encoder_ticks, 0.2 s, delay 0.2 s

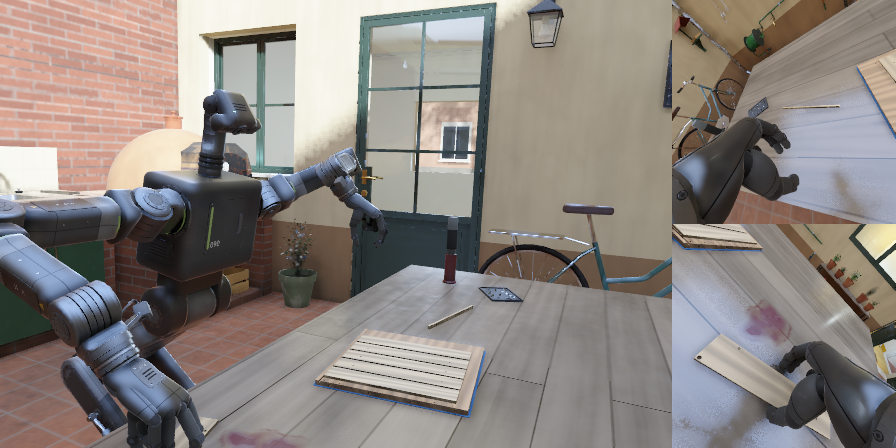R joints 55 93 -61 89 109 -40 -27, 451 -550 779, -1 0 -100, 97 25 -1, 61, tips 15 9 124, 24 85 126, 6 85 126, -10 40 66, -21 39 59. L joints 141 60 -111 138 79 -95 103, 397 252 954, -1 0 -100, -87 -50 1, 39, tips 15 -20 124, 24 -74 126, 6 -74 126, -10 -40 66, -21 -39 60. Torso joints 179. Base. Camera 952 -1019 1198, -45 88 -14, 89 46 3
2678,3105,1351,3061,3288,1590,1737,61,15,9,124,24,85,126,6,85,126,-10,40,66,-21,39,59,3651,2736,787,3624,2949,965,3217,39,15,-20,124,24,-74,126,6,-74,126,-10,-40,66,-21,-39,60,179,0,0,2048

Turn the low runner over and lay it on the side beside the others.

2673,3105,1349,3062,3288,1597,1736,61,15,10,124,24,84,126,6,84,126,-10,41,66,-21,39,59,3651,2735,787,3623,2949,965,3217,39,15,-19,125,24,-74,126,6,-74,126,-10,-40,67,-22,-40,59,179,0,0,2048
